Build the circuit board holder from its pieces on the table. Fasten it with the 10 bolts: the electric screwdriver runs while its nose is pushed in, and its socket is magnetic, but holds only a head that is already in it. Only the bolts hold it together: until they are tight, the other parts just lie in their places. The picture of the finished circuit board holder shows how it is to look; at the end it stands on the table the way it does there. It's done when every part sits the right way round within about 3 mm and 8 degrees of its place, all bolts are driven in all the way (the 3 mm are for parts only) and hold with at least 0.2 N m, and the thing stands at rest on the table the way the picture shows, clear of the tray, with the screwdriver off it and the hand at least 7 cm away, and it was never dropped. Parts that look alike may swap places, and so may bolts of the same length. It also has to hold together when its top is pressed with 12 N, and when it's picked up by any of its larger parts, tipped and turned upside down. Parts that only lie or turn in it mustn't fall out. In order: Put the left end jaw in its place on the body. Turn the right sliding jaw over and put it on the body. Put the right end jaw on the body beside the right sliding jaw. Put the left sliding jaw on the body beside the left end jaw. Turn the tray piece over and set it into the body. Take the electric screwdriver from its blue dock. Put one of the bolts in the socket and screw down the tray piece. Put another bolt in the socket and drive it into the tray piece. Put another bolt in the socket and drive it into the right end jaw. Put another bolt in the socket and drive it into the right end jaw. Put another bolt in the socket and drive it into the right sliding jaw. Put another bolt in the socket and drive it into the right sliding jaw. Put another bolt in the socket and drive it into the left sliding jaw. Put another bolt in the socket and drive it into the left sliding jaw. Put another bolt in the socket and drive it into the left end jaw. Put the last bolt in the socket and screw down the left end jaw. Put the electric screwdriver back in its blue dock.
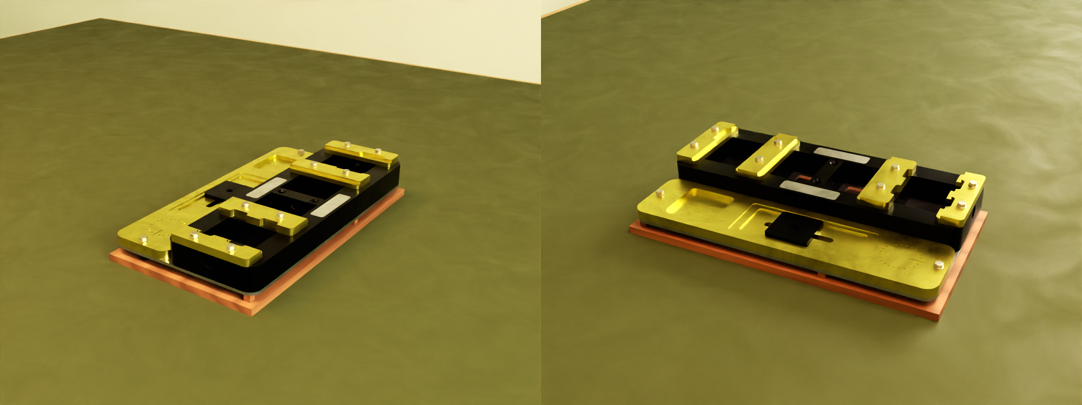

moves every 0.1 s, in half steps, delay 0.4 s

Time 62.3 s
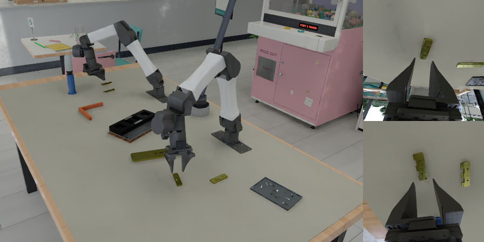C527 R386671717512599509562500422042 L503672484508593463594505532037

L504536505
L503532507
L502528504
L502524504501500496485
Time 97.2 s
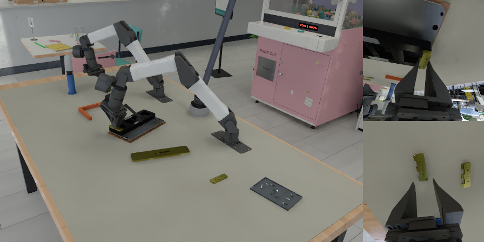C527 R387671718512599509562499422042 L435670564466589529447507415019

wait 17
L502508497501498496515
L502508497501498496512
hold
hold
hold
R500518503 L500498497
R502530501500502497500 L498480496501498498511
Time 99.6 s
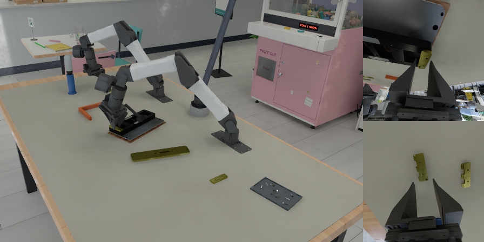C527 R387671718512599509562499422042 L435670564466589529447507415031

R503540502 L495446497504496505500
R503546500500502497500 L494416498509490509500
R503542500 L491416496518478513500
R504538501 L483426493527464517500
R504532498 L477436491537456521500
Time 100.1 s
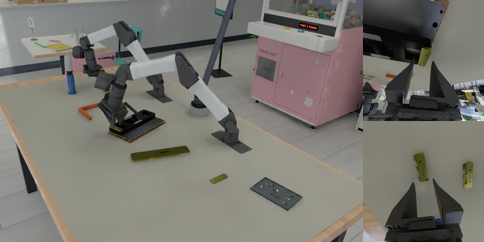C527 R386674718512599509562499422042 L434666564465589529448507415042

R504530498500502497485 L478444489541456522500
R506526499 L481446489544456521500
R508524496498502496460 L488450489545458520500
L498448489548462519500
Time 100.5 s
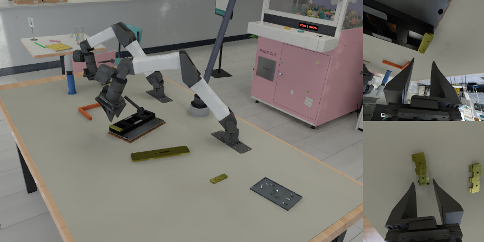C527 R386679717512599509562500422042 L432656563453582534464518408042

L505444489551466519500
L516438487552468520500
L526432487553472518500
L539430486556476518500
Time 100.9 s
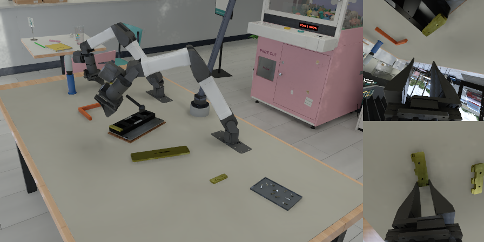C527 R386680718511599509562500421024 L429648561434564539486541410042

L548428488558480519500
L567430491558484519500
L581432496557488516500
L594438503556494515500
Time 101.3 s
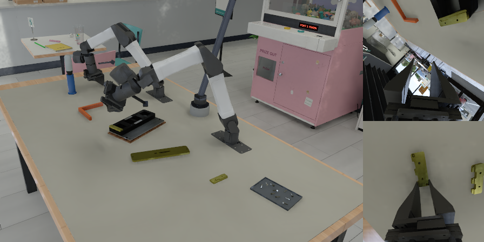C527 R386680718511599509562500421024 L432638558420542543497569427042

L601446510552500513500
L607456515547504509500
L612466515543506508500
L602474516534508507500
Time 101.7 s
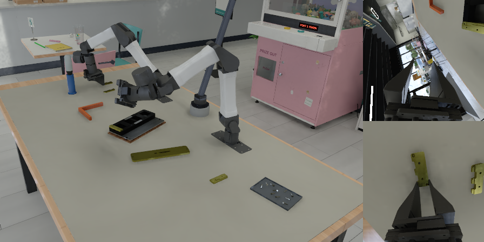C527 R386680718511599509562500421024 L445627556413517547494590457042

L589484516527508504500
L568490514519506501500
L554496511513506502500
L534498507
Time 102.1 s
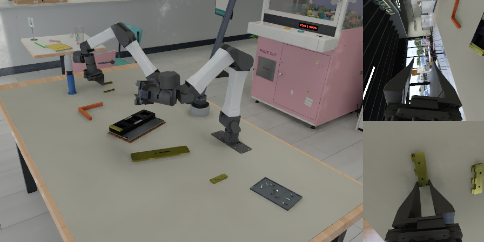C527 R386680718511599509562500421024 L464620559414498551489598484042

L519500504
hold
L506500502500500500500
hold
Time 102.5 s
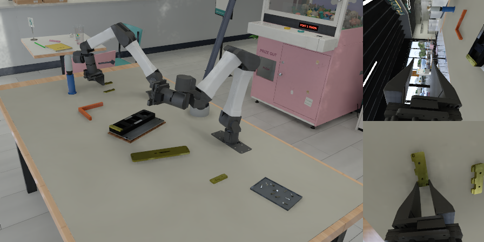C527 R386680718511599509562500421024 L474619561416493554487599494042

hold
hold
hold
hold
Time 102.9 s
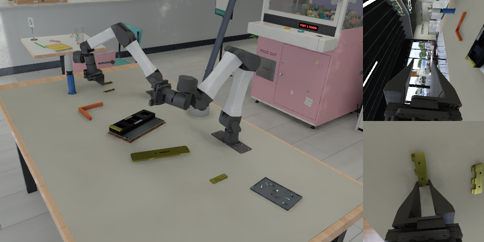C527 R386680718511599509562500421024 L474619561416492554487599494042

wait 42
R505504496498502499500
R498474499500500503500
R499450487500496507500
R501430474497490515500
R499416453492480531500
R504416432491470547500 L504500501
R514428422491464555500
R526446418489462554500
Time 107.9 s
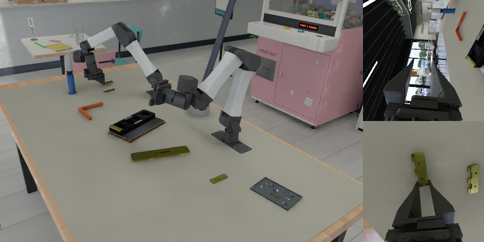C527 R386675716510599508563500423024 L474619561416492554487599494042

R529466418490460549500
R524478414491456547500
R510482407492454546500
R497484400492452543500
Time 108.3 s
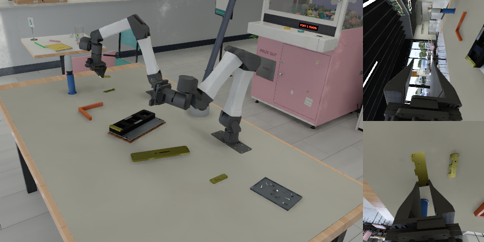C527 R388661703476597501575519436024 L474619561416492554487599494042

R483482392492450539500
R474482388493448537500
R472480387493448534500
R482482387492450531500
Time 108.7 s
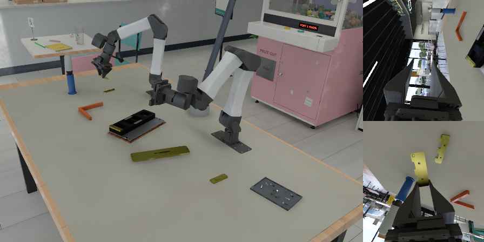C527 R390658686451586485582539457024 L474619561416492554487599494042

R489482387491452530500
R496480382491450530500
R501476381491450530500
R507472380491452530500
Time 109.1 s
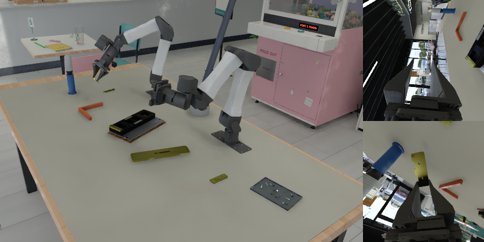C527 R386655666443574464582554481024 L474619561416492554487599494042

R515470378490452532500
R524470377488452531500
R535468382488452531500
R544466386486454530500
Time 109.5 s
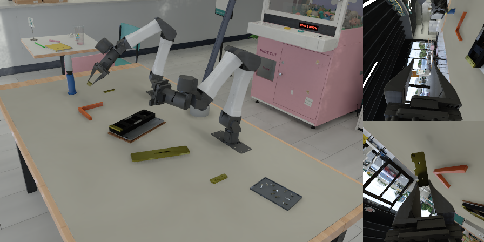C527 R385652645445562444574567502024 L474619561416492554487599494042

R552464392488454528500
R560462398485454528500
R568456404485454528500
R578454411483454527500
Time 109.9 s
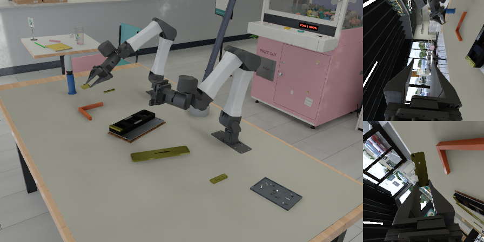C527 R390647623455548425558580516024 L474619561416492554487599494042

R585454418482454529500
R588456425482456529500
R596458431480456528500
R601460434479456527500
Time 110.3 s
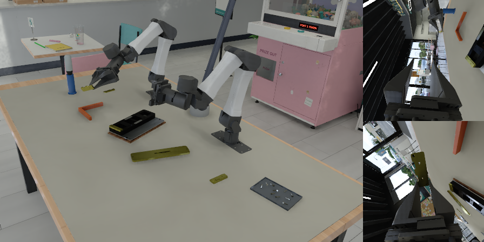C527 R402641605472535411540589522024 L474619561416492554487599494042

R607460443479456527500
R611460451479458527500
R615462459477458525500
R618462466475458524500
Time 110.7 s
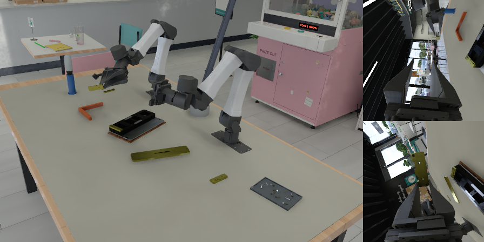C527 R419634592493522403519596520024 L474619561416492554487599494042

R618460476475458524500 L493500510
R619458484474460523500 L478498524
R609464492476464520500 L466500537
R592470499480470518500 L459500544
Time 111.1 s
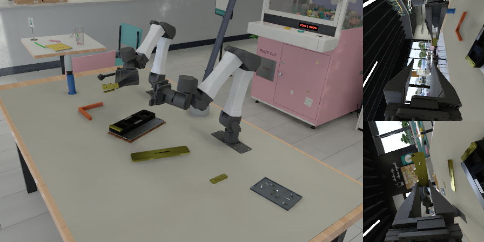C527 R439629584517510402501599510024 L474619561416492554487599494042

R571476504482476514500 L462502539
R561480507484480513500 L470502532500498500500
R544486507487486508500 L481502521
hold
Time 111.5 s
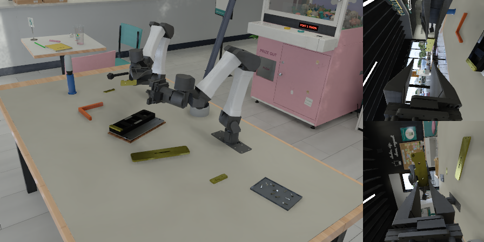C527 R458623581538500407489599496024 L470619567416492554487599494042

R511494505495496504500
hold
hold
hold
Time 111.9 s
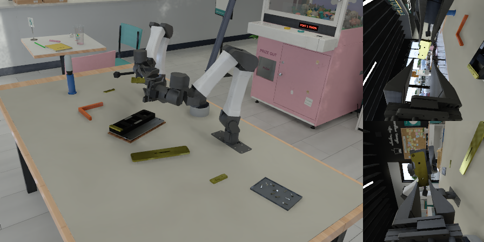C527 R465621581545496411485598488024 L467620571416492554487599495042

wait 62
L490498503
L483494510498500499500
L476490517496500499500
L476490517496500499500
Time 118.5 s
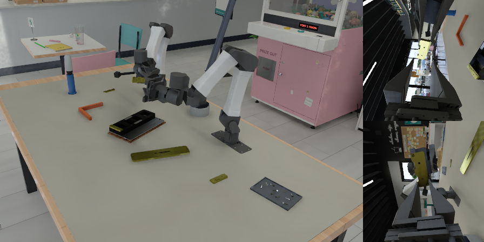C527 R465621582546496411485598488024 L467619572416492554487599495042

L478494517496500499500
L484496513
L486498512
L486496512499500502500
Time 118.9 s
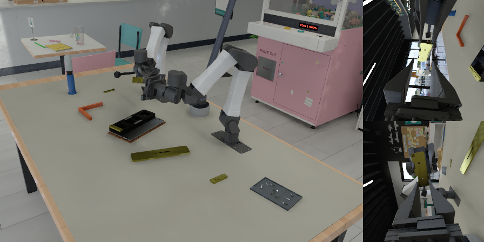C527 R465621582546496411485598488024 L464618574416493554488599493042

L485498511
L486496510
L488496506
L492494504
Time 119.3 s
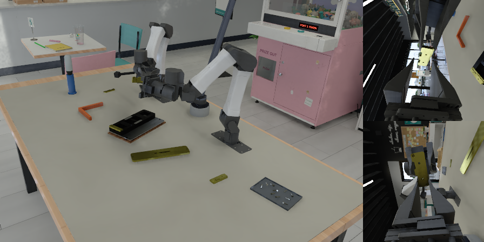C527 R465621582546496411485598488024 L462618577416494554488599493042

hold
L494496501499500502486
hold
hold
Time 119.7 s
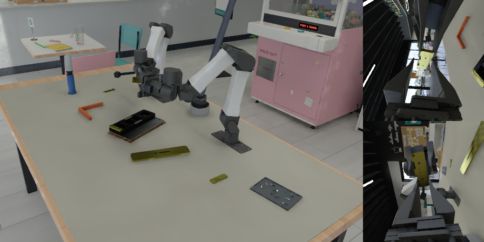C527 R465621582546496411485598488024 L461618578416494554488599493042

hold
L494496501498500503472
hold
hold
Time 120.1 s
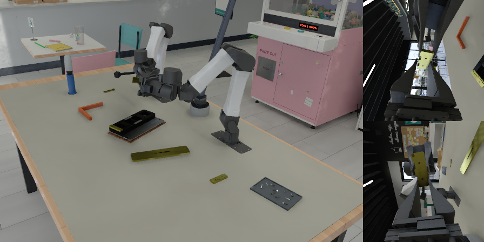C527 R465621582546496411485598488024 L461618578416494554488599493028

hold
hold
hold
hold
hold
hold
hold
hold
hold
hold
L494496501
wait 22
R506498502499498502518
hold
hold
hold
hold
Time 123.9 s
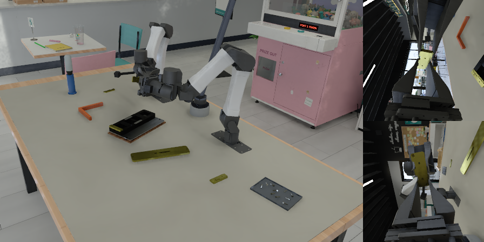C527 R465621582546496411485598488024 L461618578416494554488599493023

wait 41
R504498505 L496496499
R492502514500498500500 L504502491497500500500
R480508528502500497500 L512510484494500498500
R461512551 L486522492483498496500
R445510567503504495500 L453534511470496494500
R420512554510514490500 L429548528457498492500
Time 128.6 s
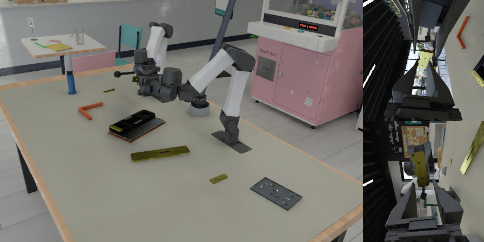C527 R465621582546496411485598488042 L461618578416494554488599492023

R399518529519526479500 L427562541448504490500
R390532510526534470500 L439574545445510488500
R390534503527538465500 L453578542442514486500
R388538502527540465500 L468574538442516486500
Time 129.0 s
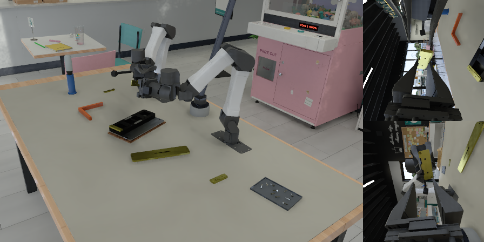C527 R457622591544496410486598489042 L457623578416504553492598480023

R386542505528542464495 L481568538442520488500
R386548515527544462500 L491564537444524489500
R389552525527544462500 L497560535446528489500
R393556537527546462500 L504556532448532487500
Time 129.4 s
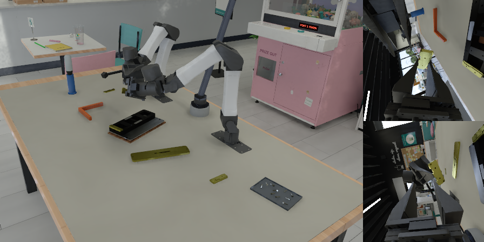C527 R438628593524505403504600506042 L447637585420530552497585447023

R396556546527546462500 L512554528448534487500
R401556557525546461500 L517548524449536489500
R405558565525548461500 L524542522451538490500
R415558575525548461500 L526538519454540489500
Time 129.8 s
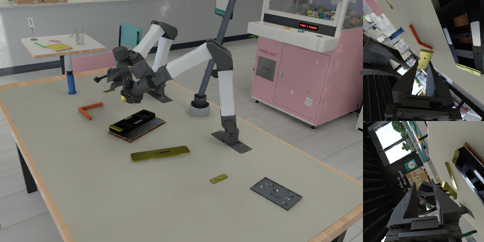C527 R418637596500520402531593519037 L446649592432554549492561421023

R429554580523548460500 L528536515455542490500
R436552590523550460500 L528532512458542490500
R441550598523550460500 L527526510461540489500
R448550605523550460500 L523524506468534490500
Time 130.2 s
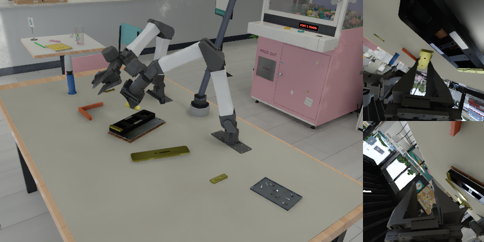C527 R400648607479538410557580520037 L450658596447574542476535409023

R458548608522550462500 L517526504476526493500
R468546610522550462500 L512534501486516495500
R477544611522550462500 L507536500492508497500
R485540614523550460500 L506530499
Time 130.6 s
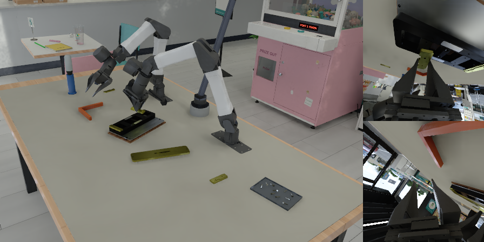C527 R389658623465557426580560509037 L456663598463587533454514412023

R494534616523550460500 L506524499
R505528617522550462500
R517526618522550462500
R527520615522550462500
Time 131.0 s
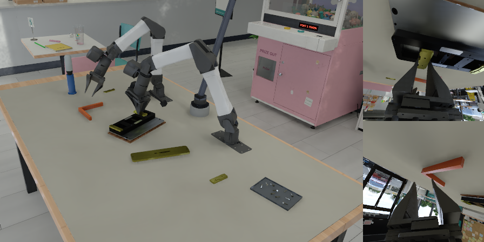C527 R384666643461576447591539489037 L457668598467590529447508416023

R529516614523550460500
R536506611523548460500
R544500604522546462500
R546496591520540465500
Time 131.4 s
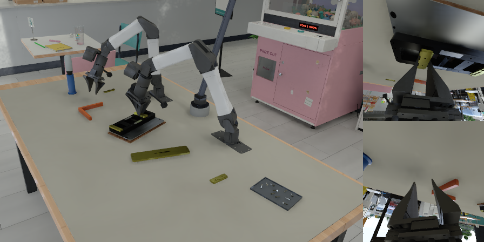C527 R386672665469590470591520465037 L458668598468590529447508416023

R541498573516534470500
R532498555513528475500
R525496540511522481500
R514496525
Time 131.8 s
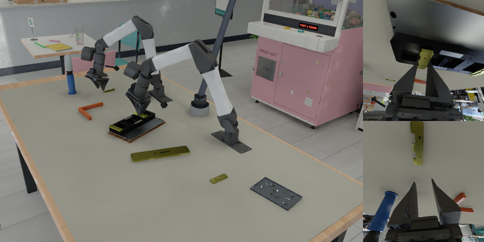C527 R394673684486599491580505440037 L458668598468590529447508416023

R505498513503506495500
hold
hold
hold
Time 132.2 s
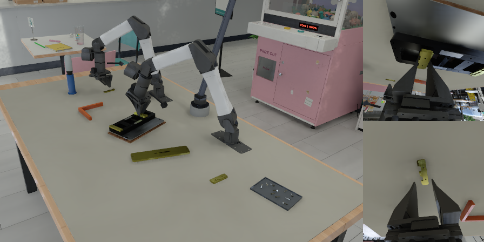C527 R400672693500600500570500429037 L458669598468590529447508416023

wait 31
L502514501
L502520504502500497500
L501522506
L503522507
L510528500499500494500
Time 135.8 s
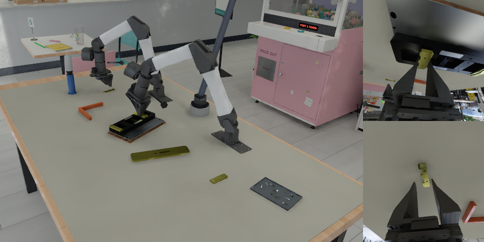C527 R400672694501600500570499428037 L458669598468590529447508416023

L521540495496500488500
L531552490494498481500
L542562486493498475500
L533552492494500481500
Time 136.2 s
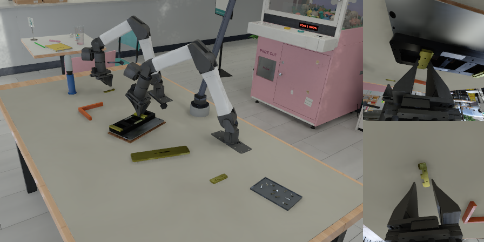C527 R400672694501600500570499428037 L457670598468590530447509416023

L513528502499500492500
L503520502501500496500
L503518502
L502520504501500496500
hold
hold
L502518504
hold
hold
hold
hold
hold
hold
hold
hold
hold
hold
hold
hold
hold
hold
hold
hold
hold
hold
hold
hold
hold
R499500504
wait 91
L502518504501500496515
L502518504501500496513
hold
R502510501 L500496503502500501500
R502524497501500498500 L496464502502500504500
R505534496 L495436497
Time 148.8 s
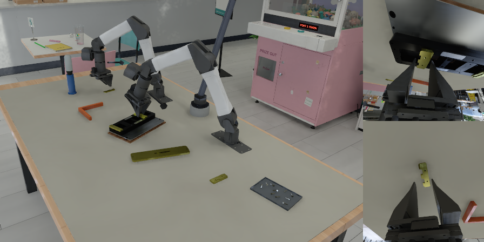C527 R400672694501600500569499428037 L457670598468590530447509416036

R508538496 L495412487503498507506
R508534496 L495418459503494507500
R506530495 L497446422501488506500
R506526495 L495472396500482503500
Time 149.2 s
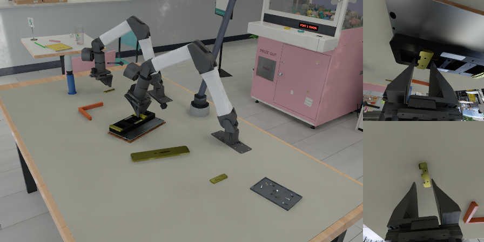C527 R399674694501600498571498429037 L458668598469590530447510416036

R503524495500500497485 L493488389499480504500
R505522496 L499496391500480503500
R505518496500500497472 L506500391500480503500
L512500390500478503500
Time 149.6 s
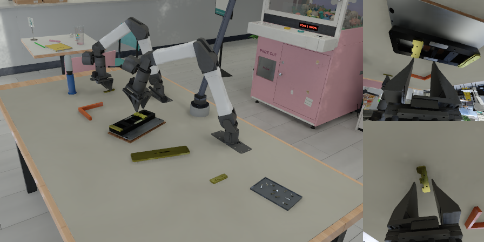C527 R400679693500600500570500428037 L456659586465590527453509412042

L518500388500478503500
L523498389500478503500
L528498392499478504500
L532498396499478504500
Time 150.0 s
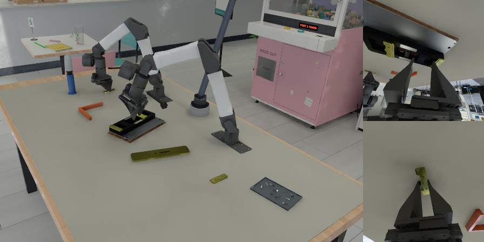C527 R400680693501600500570499428019 L457660565461590521466508406042

L541500397500478503500
L549500400499478502500
L555500405498478503500
L560500408499478504500
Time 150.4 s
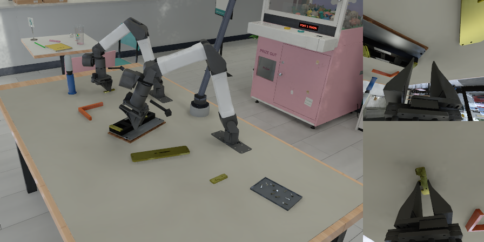C527 R400680693501600500570499428019 L462661545459590514481507402042

L562500409499478504500
L565502411499476502500
L570502415499476502500
L577504420498476503500
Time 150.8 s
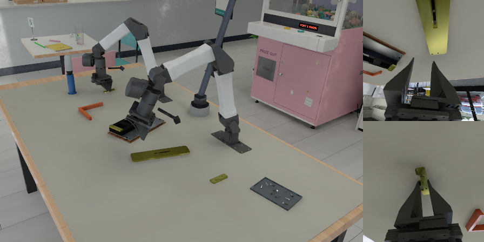C527 R400680693501600500570499428019 L472662526457590507496506400042

L582504426498476503500
L588506435498476503500
L589508440500474503500
L591508447499474502500
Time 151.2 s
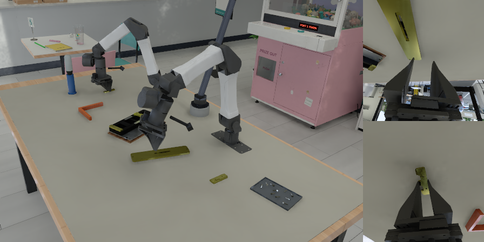C527 R400680693501600500570499428019 L484663509457590499513506401042

L595508452498474503500
L599508457498474503500
L603508462498474503500
L605510469499472502500
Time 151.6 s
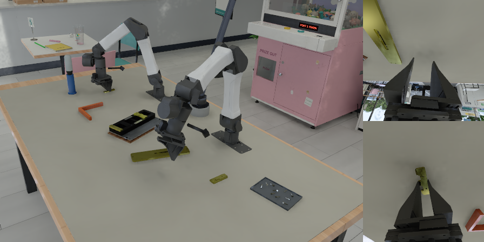C527 R400680693501600500570499428019 L501665497458590492530505405042

L604512481499472502500
L596514489497474500500
L582514495496478502500
L566510497498484503500
